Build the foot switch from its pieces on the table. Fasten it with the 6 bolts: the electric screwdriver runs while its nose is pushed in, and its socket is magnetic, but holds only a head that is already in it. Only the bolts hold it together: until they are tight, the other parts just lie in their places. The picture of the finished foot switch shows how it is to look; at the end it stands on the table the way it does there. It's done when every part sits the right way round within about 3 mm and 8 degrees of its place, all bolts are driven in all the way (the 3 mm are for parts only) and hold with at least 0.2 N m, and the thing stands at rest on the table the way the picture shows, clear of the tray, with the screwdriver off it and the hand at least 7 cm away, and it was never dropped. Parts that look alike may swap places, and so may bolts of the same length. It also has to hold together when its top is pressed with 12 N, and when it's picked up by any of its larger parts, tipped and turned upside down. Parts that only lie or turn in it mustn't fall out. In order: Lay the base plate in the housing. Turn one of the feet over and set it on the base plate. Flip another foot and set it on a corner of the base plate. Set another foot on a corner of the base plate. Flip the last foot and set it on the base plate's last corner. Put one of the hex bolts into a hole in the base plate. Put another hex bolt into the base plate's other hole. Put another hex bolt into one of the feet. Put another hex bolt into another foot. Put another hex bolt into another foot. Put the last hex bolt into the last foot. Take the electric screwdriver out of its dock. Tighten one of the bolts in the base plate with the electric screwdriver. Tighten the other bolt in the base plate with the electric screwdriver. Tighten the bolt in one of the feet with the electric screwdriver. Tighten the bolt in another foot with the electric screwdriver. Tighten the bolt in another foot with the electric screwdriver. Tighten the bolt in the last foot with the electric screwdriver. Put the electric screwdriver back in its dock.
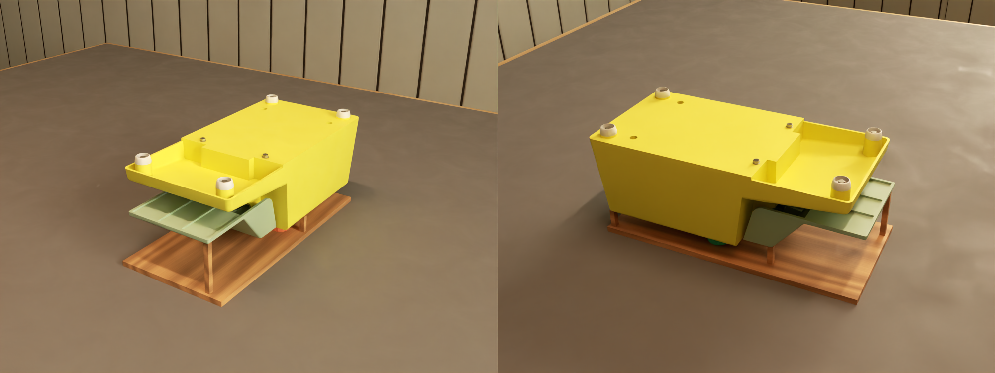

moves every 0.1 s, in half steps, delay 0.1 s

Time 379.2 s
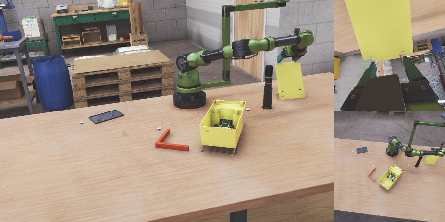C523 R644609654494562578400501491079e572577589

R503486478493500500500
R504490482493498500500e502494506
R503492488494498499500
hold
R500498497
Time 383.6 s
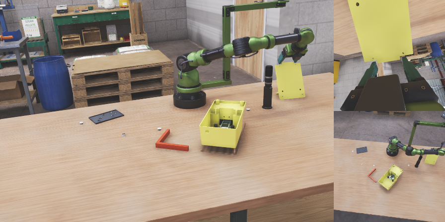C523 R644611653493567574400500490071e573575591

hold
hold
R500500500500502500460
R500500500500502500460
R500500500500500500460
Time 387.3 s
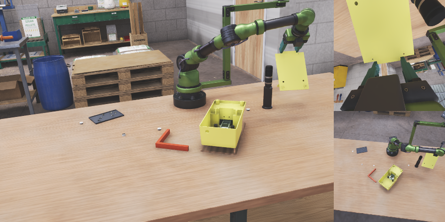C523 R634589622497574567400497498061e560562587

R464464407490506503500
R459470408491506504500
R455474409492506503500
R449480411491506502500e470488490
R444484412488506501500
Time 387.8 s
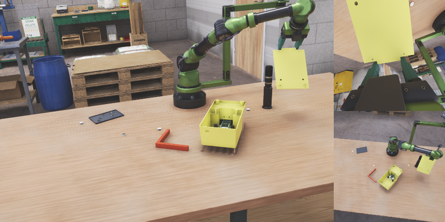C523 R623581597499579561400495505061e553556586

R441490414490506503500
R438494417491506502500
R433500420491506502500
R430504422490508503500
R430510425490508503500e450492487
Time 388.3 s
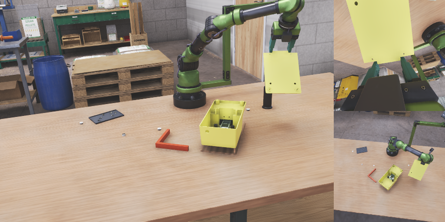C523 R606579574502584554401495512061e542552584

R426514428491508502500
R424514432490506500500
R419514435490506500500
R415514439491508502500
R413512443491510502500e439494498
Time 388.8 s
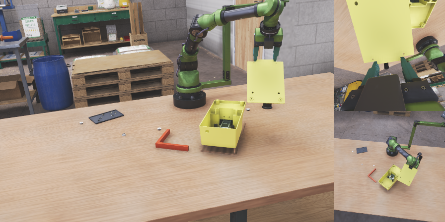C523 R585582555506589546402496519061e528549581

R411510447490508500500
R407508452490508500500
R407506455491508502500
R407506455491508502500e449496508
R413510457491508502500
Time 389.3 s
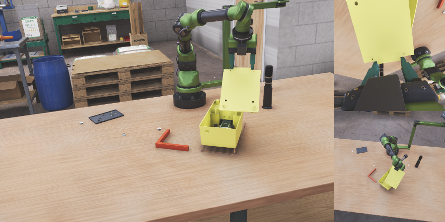C523 R560585542509592538404498528061e512547582

R425516463491508502500
R444526475493506500500
R462536486
R482546496497502500500
R498550507e466514498
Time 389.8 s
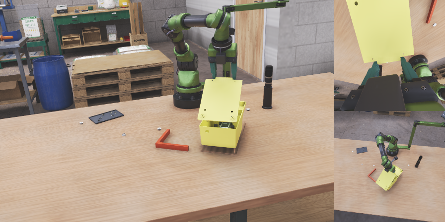C523 R544592535511594532406500533061e501548584

R506548518496500501500
R511542524492500503500
R514538532488500504500
R515536536482500506500
R513540535476500508500e471486529
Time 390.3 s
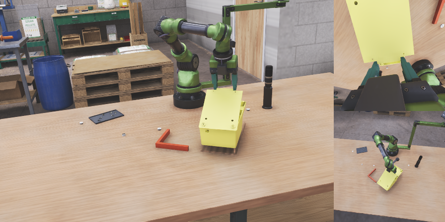C523 R547604541509597524406500533061e493549586

R511548532473500510500
R509552526471500511500
R507550520470500510500
R505544514472500509500e496490515
R503540510476500508500
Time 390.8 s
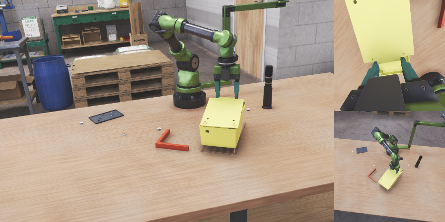C523 R549617548500600498406500533061e488544593

R503532508482500506500
R501524504488500504500
R500516500494500502500
R500510500497500502500
R500506500
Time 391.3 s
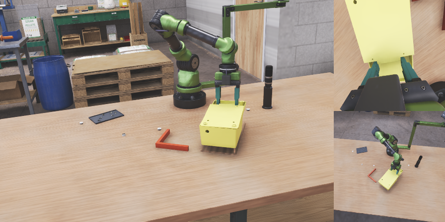C523 R550624550496599486406501533061e488543595

R500502500498500501500
hold
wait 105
R500500500498502501500
R498502501497502502500
R498506501496502501500
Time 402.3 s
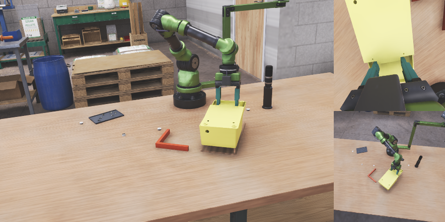C523 R550625550495599485406500533061e489543594

R498506501496502501500
R500506500
R501506502497500502500
R500506500
hold
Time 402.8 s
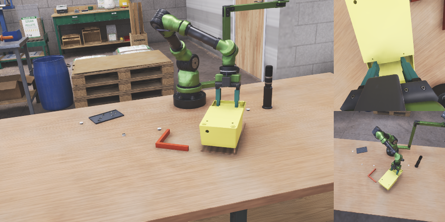C523 R550626550493598482406500534061e490542595

R500502500
hold
hold
hold
hold
hold
hold
hold
hold
hold
hold
hold
hold
hold
hold
hold
hold
hold
hold
hold
hold
hold
hold
hold
hold
hold
hold
R498502501
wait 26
R498502501502502499515
R498502501502502499511
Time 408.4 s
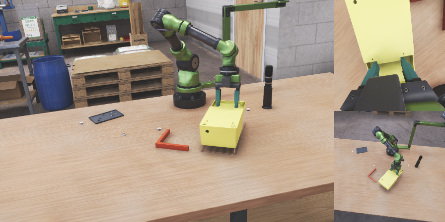C523 R550627550493598482406500534061e490542595

hold
R500502500500500500500
hold
hold
R500500500
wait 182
R500500500498500501500
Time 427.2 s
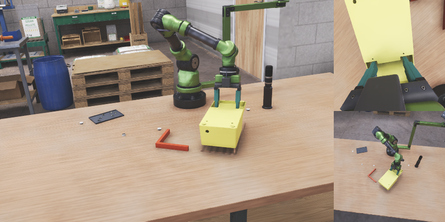C523 R550627550493598482406500535072e490542595

R500500500497500502500
R500500500496500501500
R500498500496500501500
R500498500495500504500
R502500499495500504500
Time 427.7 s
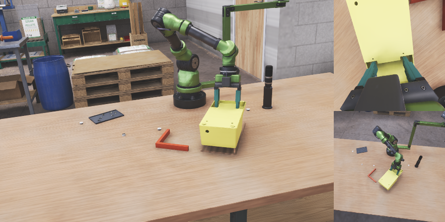C523 R550627550492597479406500535072e490541595

Re498502497
hold
hold
R500500500500500500497
hold
hold
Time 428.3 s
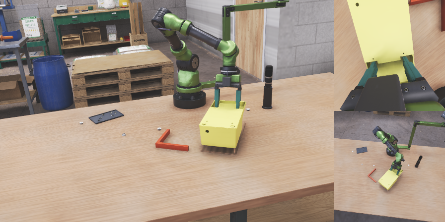C523 R550627550491597477406499535072e491541595

hold
R500500500500500500497
hold
R500500500500500500497
hold
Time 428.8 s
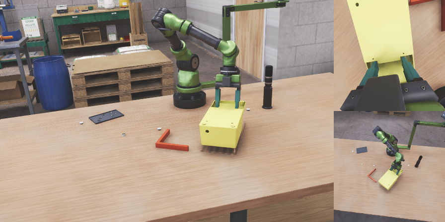C523 R550627550491597477406499535063e491541595

R500500500500500500497
hold
R500500500500500500497
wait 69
R499500498502500499500
hold
hold
hold
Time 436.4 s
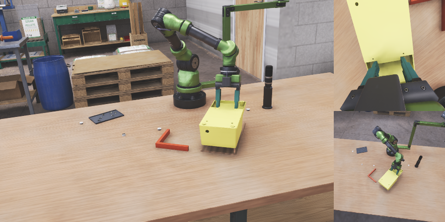C523 R550627550491597478406500535062e490542595

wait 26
R500498497
hold
hold
R499498498
hold
hold
hold
hold
hold
hold
hold
hold
hold
hold
hold
hold
hold
hold
hold
hold
hold
hold
hold
hold
hold
hold
hold
hold
R499498498
hold
hold
hold
R500500497
hold
hold
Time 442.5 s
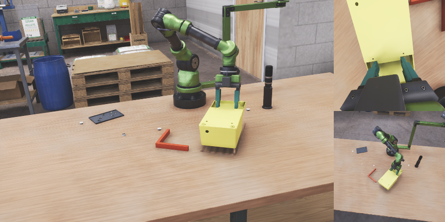C523 R550627550491597478406500535062e490542595

hold
hold
hold
hold
hold
hold
hold
hold
hold
hold
hold
hold
hold
hold
hold
hold
hold
hold
hold
hold
hold
hold
hold
hold
R499498498
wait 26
R500500500500500500511
hold
hold
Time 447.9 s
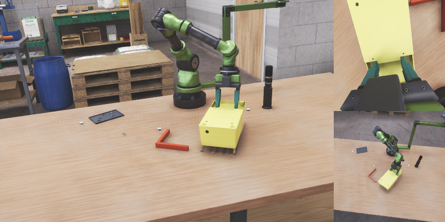C523 R549627549491597478406500535062e490542595

hold
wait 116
R500498500500500500504
R501492502
R505484506500498500500
R510476517
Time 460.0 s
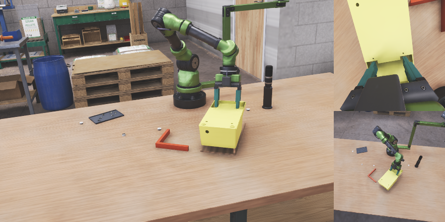C523 R549626550491597478406500535073e490541595

R519470528503496500497
R532464543503492500497
R543462558504488499500e511486514
R551464572504486499497
R556470578506484498500
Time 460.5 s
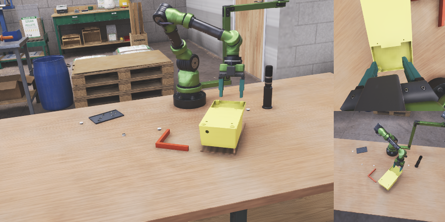C523 R556617559493598479404499529070e492537600

R556476583507484500497
R554488582507484500500e525494497
R550508580504484499497
R546528575503484498500
R542550571505486496497
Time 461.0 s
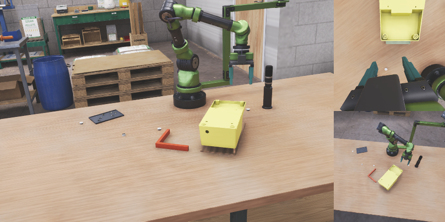C523 R571613581496598483401499514071e499534601

R536566565506488498500e549510469
R531576559504488499497
R527582553503488498497
R525582547503490498500e564524465
R522574536503492498497
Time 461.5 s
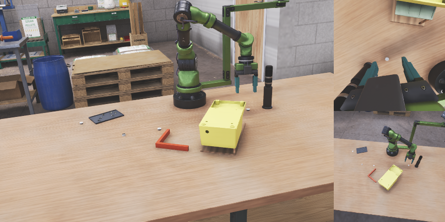C523 R580631598499599486400499502068e514536594

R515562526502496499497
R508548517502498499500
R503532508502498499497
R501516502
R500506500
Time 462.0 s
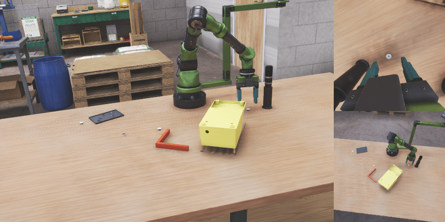C523 R584646605500599488400500498065e527542588

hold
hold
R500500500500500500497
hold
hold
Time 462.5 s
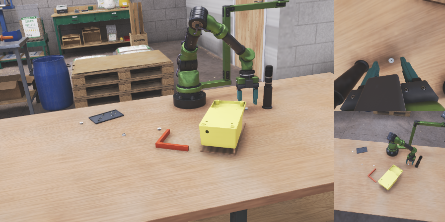C523 R584647605501599488400500498062e527542588

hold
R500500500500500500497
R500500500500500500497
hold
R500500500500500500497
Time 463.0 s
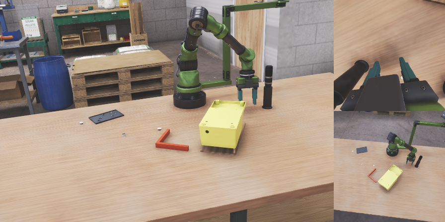C523 R584647605501599488400500498056e527542588

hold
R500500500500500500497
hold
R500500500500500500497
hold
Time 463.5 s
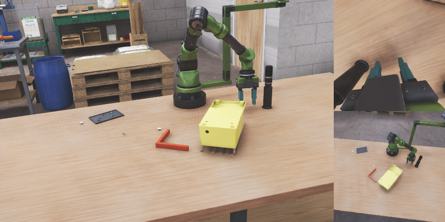C523 R584647605501599488400500498050e527542588

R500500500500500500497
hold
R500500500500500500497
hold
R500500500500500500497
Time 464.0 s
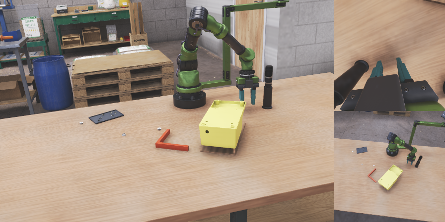C523 R584647605501599488400500498041e527542588

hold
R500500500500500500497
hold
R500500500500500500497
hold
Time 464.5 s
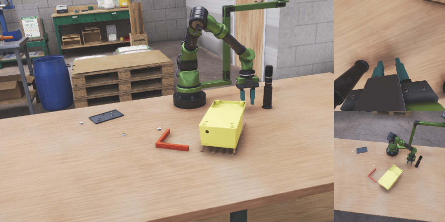C523 R584647605501599488400500498035e527542588

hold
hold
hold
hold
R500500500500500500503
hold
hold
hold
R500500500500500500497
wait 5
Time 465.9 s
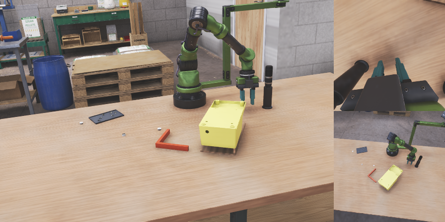C523 R584647605501599488400500498035e527542588

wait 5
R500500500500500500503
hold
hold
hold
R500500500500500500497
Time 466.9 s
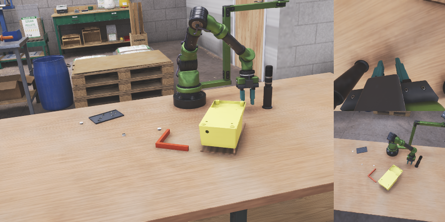C523 R584647605501599488400500498035e527542588

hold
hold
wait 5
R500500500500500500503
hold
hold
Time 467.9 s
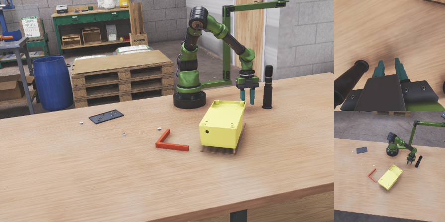C523 R584647605501599488400500498032e527542588

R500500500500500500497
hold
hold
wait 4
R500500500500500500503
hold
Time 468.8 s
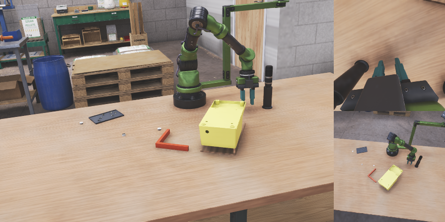C523 R584647605501599488400500498032e527542588

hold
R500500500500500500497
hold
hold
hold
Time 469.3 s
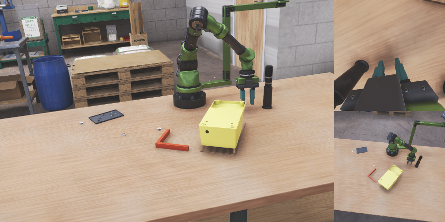C523 R584647605501599488400500498032e527542588

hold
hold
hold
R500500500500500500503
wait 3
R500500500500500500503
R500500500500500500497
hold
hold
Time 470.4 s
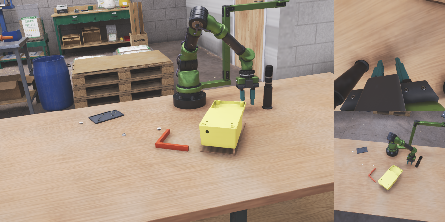C523 R584647605501599488400500498034e527542588

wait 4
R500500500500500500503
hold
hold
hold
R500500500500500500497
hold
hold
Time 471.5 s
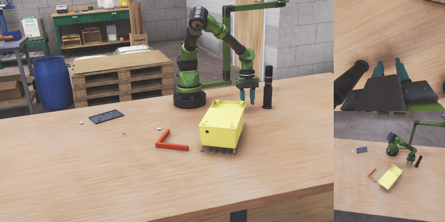C523 R584647605501599488400500498035e527542588

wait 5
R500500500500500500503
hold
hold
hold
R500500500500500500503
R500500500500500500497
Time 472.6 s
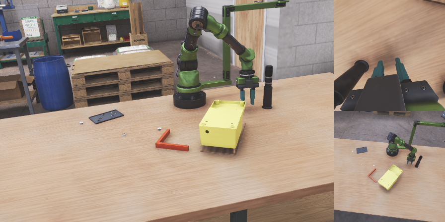C523 R584647605501599488400500498035e527542588

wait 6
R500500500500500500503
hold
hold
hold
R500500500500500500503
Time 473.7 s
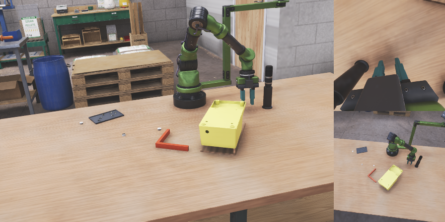C523 R584647605501599488400500498032e527542588

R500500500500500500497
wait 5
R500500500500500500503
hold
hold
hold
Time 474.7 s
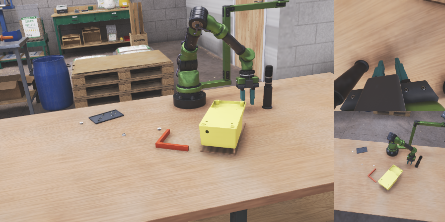C523 R584647605501599488400500498032e527542588

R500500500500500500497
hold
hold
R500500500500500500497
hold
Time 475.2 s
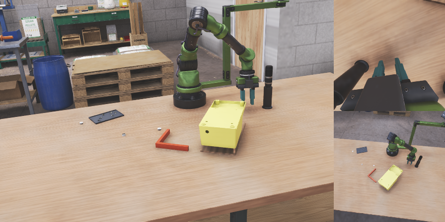C523 R584647605501599488400500498032e527542588

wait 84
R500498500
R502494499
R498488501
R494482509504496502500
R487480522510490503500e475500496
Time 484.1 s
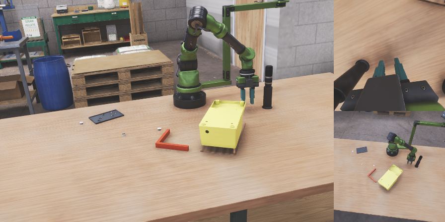C523 R584646605501599488400500498029e526542588

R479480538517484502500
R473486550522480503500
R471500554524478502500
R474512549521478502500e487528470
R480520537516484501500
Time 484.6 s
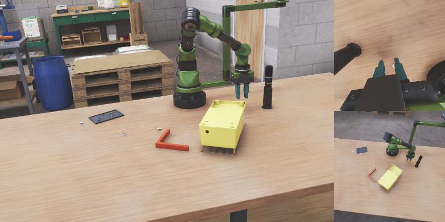C523 R578642616499600504402500483029e519543586

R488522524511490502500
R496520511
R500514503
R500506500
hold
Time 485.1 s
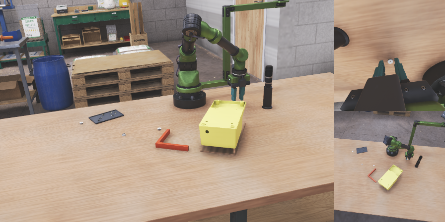C523 R575647621497599512403501474029e520548581

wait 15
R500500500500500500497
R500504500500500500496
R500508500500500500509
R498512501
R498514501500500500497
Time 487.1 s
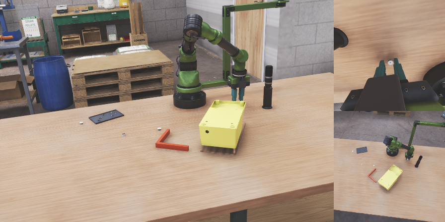C523 R575648621497599512403501474025e521548581

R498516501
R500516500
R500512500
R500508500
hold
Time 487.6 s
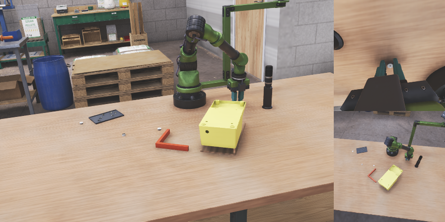C523 R575652621497599512403501474022e523550580

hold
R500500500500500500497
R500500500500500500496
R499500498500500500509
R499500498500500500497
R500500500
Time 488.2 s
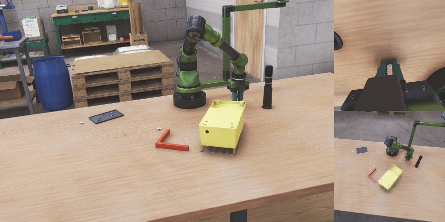C523 R574652621497599512403501474018e524550580

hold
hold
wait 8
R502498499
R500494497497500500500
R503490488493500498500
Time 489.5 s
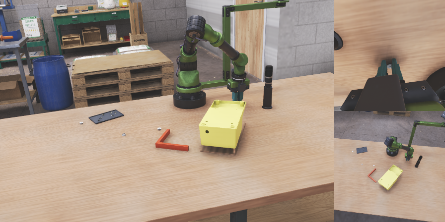C523 R575652621497599512403501474016e524550580

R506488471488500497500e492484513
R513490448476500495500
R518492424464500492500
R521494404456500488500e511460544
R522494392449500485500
